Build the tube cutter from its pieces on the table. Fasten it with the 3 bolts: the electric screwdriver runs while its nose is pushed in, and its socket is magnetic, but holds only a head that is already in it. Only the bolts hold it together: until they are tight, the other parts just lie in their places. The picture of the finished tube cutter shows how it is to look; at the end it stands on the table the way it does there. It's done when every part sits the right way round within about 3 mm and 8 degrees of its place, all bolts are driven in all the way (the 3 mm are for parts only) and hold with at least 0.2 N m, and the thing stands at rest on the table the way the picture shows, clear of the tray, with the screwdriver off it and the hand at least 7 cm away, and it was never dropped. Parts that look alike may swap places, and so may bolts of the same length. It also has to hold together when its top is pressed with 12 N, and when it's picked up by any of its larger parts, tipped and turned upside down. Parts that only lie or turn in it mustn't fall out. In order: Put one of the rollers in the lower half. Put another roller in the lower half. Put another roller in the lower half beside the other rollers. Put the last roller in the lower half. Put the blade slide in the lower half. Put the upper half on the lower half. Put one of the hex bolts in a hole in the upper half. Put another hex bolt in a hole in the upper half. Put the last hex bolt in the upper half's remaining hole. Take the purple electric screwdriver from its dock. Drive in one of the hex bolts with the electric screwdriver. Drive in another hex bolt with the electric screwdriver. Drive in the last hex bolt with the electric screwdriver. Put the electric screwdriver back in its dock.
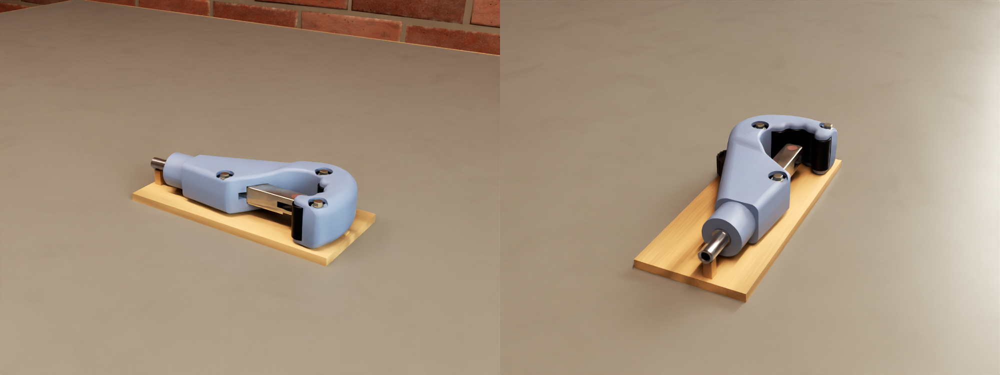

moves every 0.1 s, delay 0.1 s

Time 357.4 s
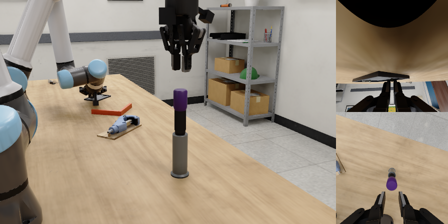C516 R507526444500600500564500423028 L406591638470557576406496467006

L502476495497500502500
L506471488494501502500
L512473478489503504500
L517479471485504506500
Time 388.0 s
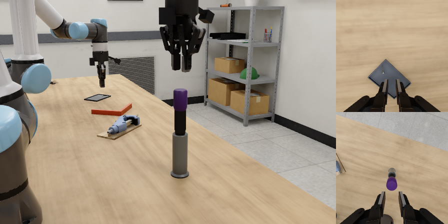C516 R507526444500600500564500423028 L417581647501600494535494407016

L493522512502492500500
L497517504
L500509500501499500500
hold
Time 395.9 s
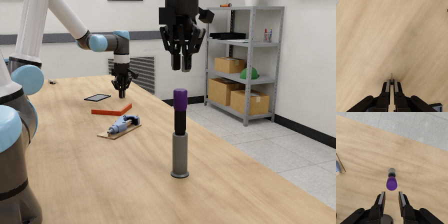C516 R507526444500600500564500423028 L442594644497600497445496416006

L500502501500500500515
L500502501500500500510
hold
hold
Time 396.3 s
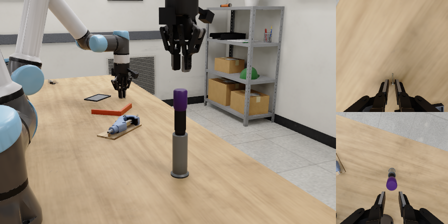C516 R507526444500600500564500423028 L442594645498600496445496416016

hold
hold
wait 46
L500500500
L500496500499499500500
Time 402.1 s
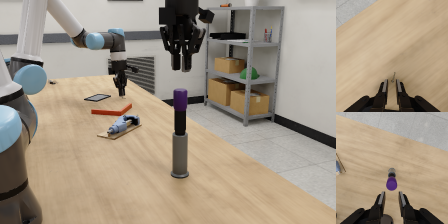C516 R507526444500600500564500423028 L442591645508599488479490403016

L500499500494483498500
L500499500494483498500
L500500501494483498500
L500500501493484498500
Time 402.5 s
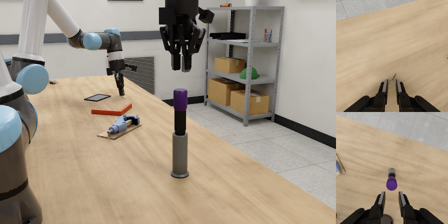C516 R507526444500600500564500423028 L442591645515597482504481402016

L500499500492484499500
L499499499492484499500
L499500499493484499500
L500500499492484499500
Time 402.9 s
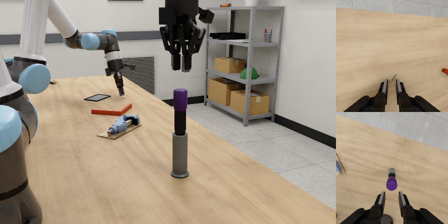C516 R507526444500600500564500423028 L441591645522594476528470409016

L501499500492484499500
L500500500492484500500
L500500501491484500500
L500500500490485500500
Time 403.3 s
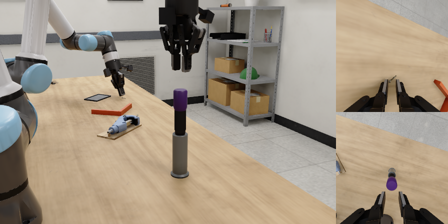C516 R507526444500600500564500423028 L442590645530591471549460423016

L500500500490485501500
L500500500490485501500
L500500500490485501500
L499500500490486501500
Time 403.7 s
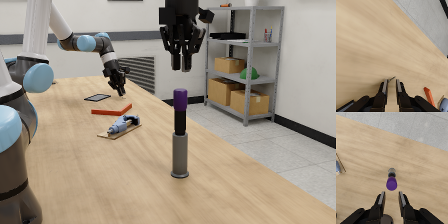C516 R507526444500600500564500423028 L442590645536587465565450443016

L499500500490486501500
L500499500489486501500
L500499501489486502500
L501499501489486502500
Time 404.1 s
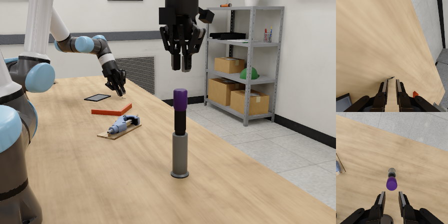C516 R507526444500600500564500423028 L441590645542581460576444467016

L501500500488486502500
L500500500488487502500
L500500501488487503500
L500499500488488503500
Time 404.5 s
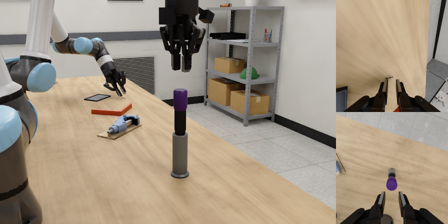C516 R507526444500600500564500423028 L442590645549575456582444494016

L500499499487488503500
L500500500487488503500
L500500500487488503500
L500500500487488503500
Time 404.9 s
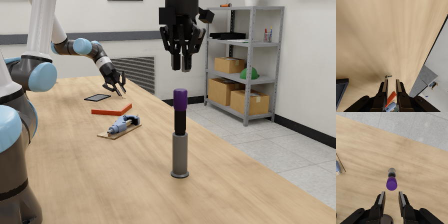C516 R507526444500600500564500423028 L442590645554569451584449521016

L500500500487489504500
L500500500486490504500
L500500500486489504500
L500500500486490504500
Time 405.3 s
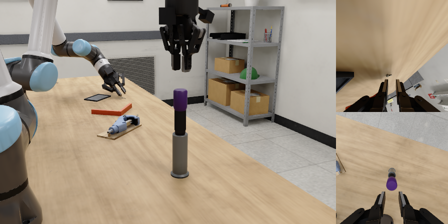C516 R507526444500600500564500423028 L442590645559561447581461545016

L500500500486490504500
L500500500486490504500
L499500499486491504500
L500500499486492504500
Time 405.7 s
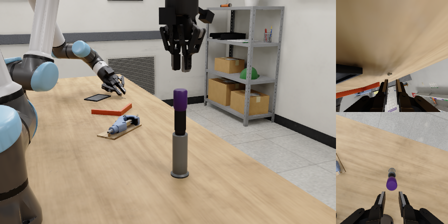C516 R507526444500600500564500423028 L442590645563554444574478563016

L500500500488493504500
L500500500490495503500
L500500500493497502500
L500500500497498501500
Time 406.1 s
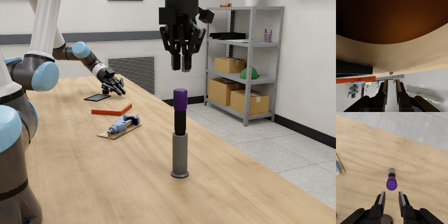C516 R507526444500600500564500423028 L441590645566547442569494572016

hold
L500500500500500500500
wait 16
L500501500500501500500
L499503500500502500500
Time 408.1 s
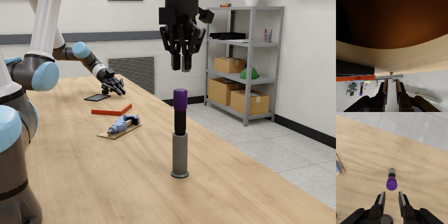C516 R507526444500600500564500423028 L441590645566547442568495573016

L499505500500502500500
L499505500
L500504500
L500504500
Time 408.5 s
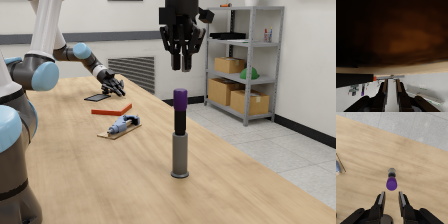C516 R507526444500600500564500423028 L441592645565547440569495572016

L501503499
L501503499
hold
L500502500
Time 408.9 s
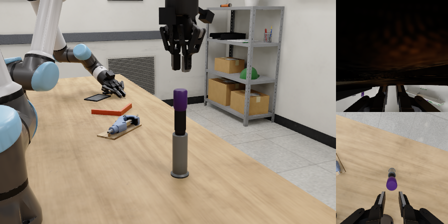C516 R507526444500600500564500423028 L441593645565547440569495572016

L500500500
hold
hold
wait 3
L500500500500500500484
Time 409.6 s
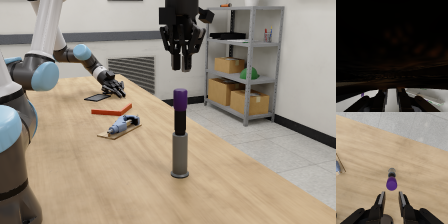C516 R507526444500600500564500423028 L441593645565547440569495572016

hold
hold
hold
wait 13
L500496499
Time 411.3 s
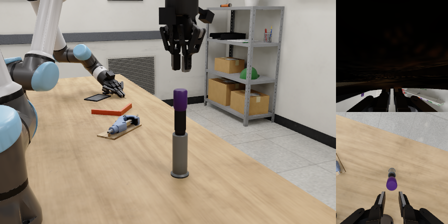C516 R507526444500600500564500423028 L441593645565547440569495572006

L500490499
L500481497500501501500
L501473493501501503500
L503470481504501507500
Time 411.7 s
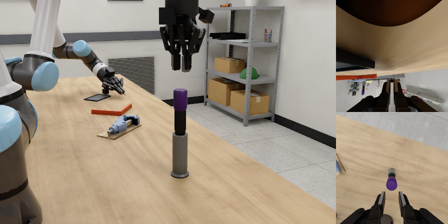C516 R507526444500600500564500423028 L442587644564548440570496572006

L505472468507501510500
L507479460509501512500
L507486456510501514500
L508491454510501514500
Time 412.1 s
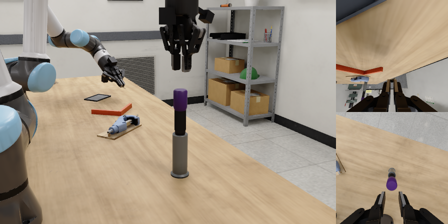C516 R507526444500600500564500423028 L444576629554564445571500570006

L509494453510501514500
L509496453509500514500
L510496451510500515500
L509497452510501514500
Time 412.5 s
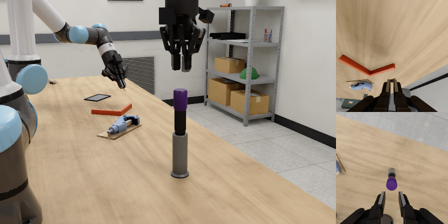C516 R507526444500600500564500423028 L448574608537582456571505570006

L507499453509501514500
L507501452509500514500
L508501451509501514500
L508500449509501514500
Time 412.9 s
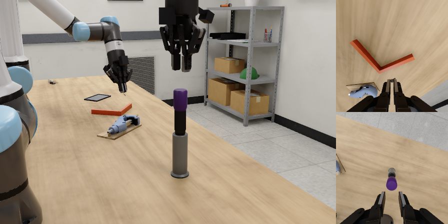C516 R507526444500600500564500423028 L452573586518593469570510571006

L507498449510501514500
L507497451510501514500
L509497451509500514500
L509498452508500513500
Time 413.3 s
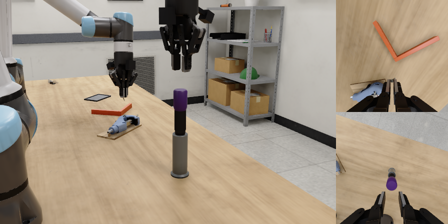C516 R507526444500600500564500423028 L455573564496599484568514572006

L509498451509501514500
L509500450509501514500
L508503450509501514500
L507505452509501514500
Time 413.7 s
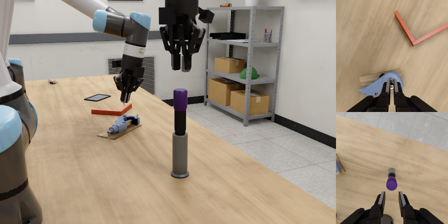C516 R507526444500600500564500423028 L459573542475597498565518574006

L507506455508500513500
L506509463506500509500
L505512474503500505500
L504513486
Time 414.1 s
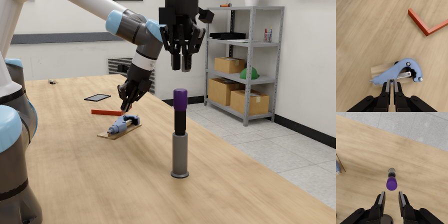C516 R507526444500600500564500423028 L462576524460591510563520575006

R500500500 L502513496
L501508500
hold
L500500501500500500500
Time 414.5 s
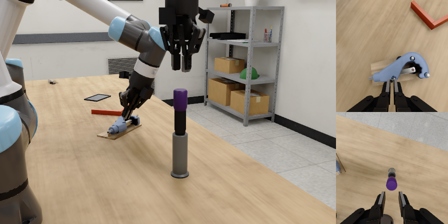C516 R507526444500600500564500423028 L463580521459591509562520575006

R500500500
hold
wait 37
L500499500
L500495499
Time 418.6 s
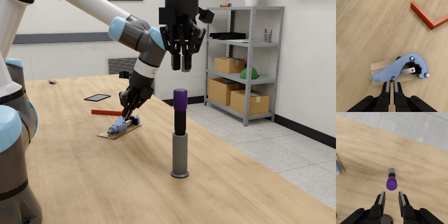C516 R507526444500600500564500423028 L463580522459591509562520575006

L500491499499500500500
L500485499496502502500
L500483500492503503500
L500496500490504503500
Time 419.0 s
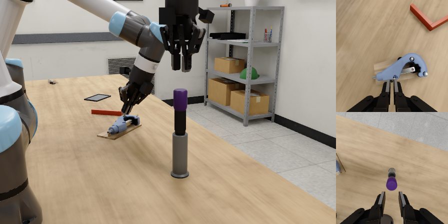C516 R507526444500600500564500423028 L463575521458590507564524573006

L500512500490504503500
L500516500494502503500
L500511500
L500505499
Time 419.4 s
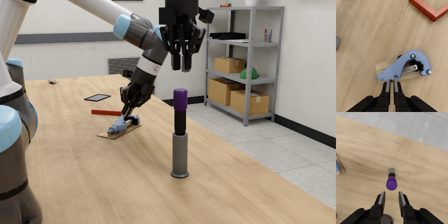C516 R507526444500600500564500423028 L463579521454589498565535567006

L500502500
hold
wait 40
L499501500499500499500
L499503500498500498500
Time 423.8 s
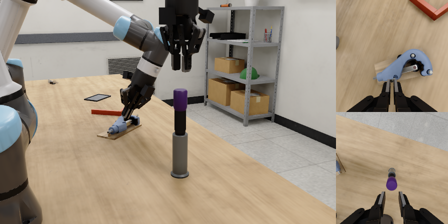C516 R507526444500600500564500423028 L463580521454589498565535567006

L500503500498500499500
L500502500
L500502500
L500502500
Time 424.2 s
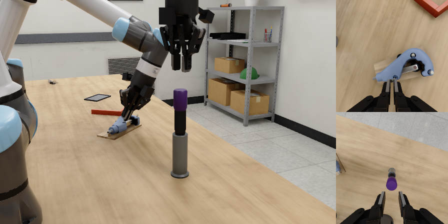C516 R507526444500600500564500423028 L463581521455589496566536566006

L500502500
L500502500
hold
L500501500
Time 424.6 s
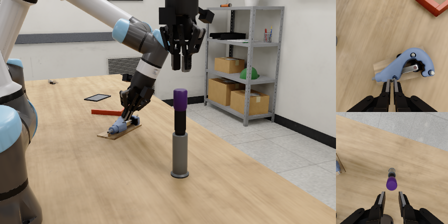C516 R507526444500600500564500423028 L463582521455589496566536566006

L500501500
L500501501
L500501501
hold
L500501500
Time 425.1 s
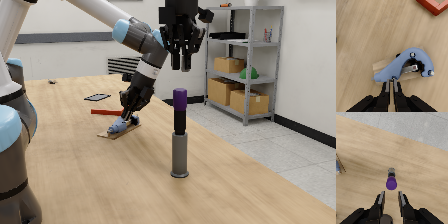C516 R507526444500600500564500423028 L463582522455589496566536566006

hold
L500501499
hold
hold
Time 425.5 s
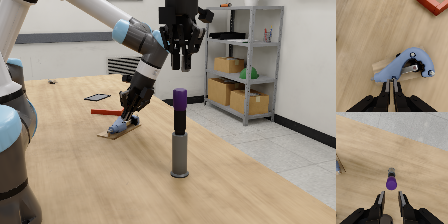C516 R507526444500600500564500423028 L463583521455589496566536566006

hold
hold
hold
hold
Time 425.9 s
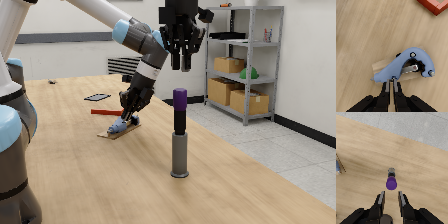C516 R507526444500600500564500423028 L463583521455589497566535566006

hold
hold
hold
hold
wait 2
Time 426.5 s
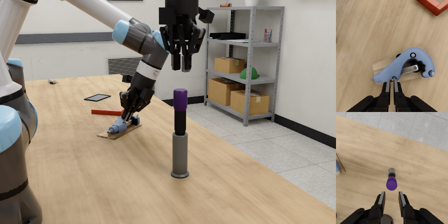C516 R507526444500600500564500423028 L463583521455589496566535566006

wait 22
L501501500
L500502500500500499500
L500502500
L500502500
L500503499
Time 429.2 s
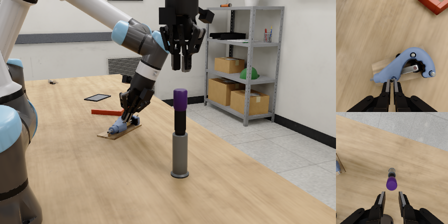C516 R507526444500600500564500423028 L463583521456590496566535566006

L500503499
hold
hold
L500501499500500500514
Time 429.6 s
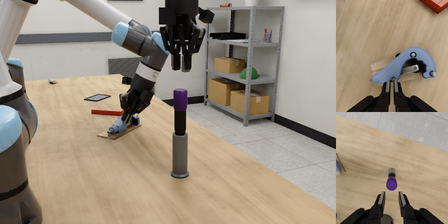C516 R507526444500600500564500423028 L463584521456590497566535566006

L500500499500500500507
L500500500
hold
hold
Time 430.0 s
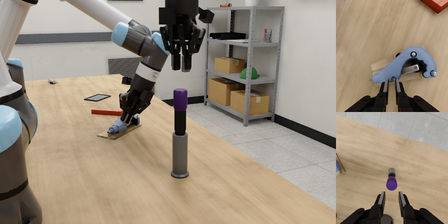C516 R507526444500600500564500423028 L463584521456590497566535566013

hold
hold
hold
hold
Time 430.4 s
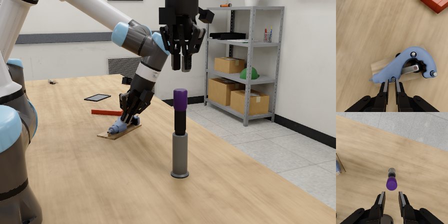C516 R507526444500600500564500423028 L463584521456590497566535566013

hold
hold
hold
hold
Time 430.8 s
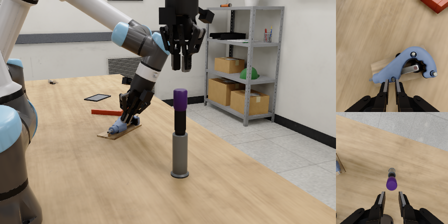C516 R507526444500600500564500423028 L463584521456590497566535566013

hold
hold
hold
hold
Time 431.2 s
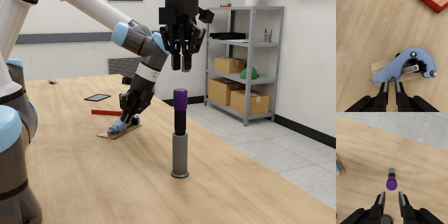C516 R507526444500600500564500423028 L463584521456590497566535566013

hold
hold
hold
hold
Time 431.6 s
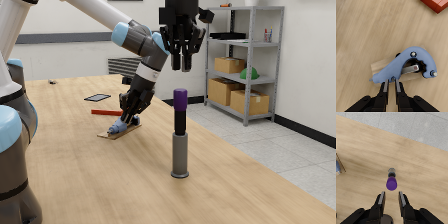C516 R507526444500600500564500423028 L463584521456590497566535566013

hold
hold
hold
hold
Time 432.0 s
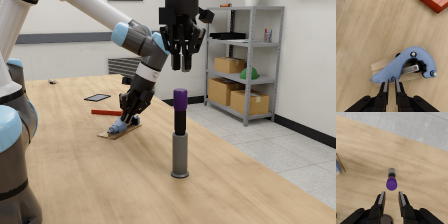C516 R507526444500600500564500423028 L463584521456590497566535566013

hold
hold
hold
hold
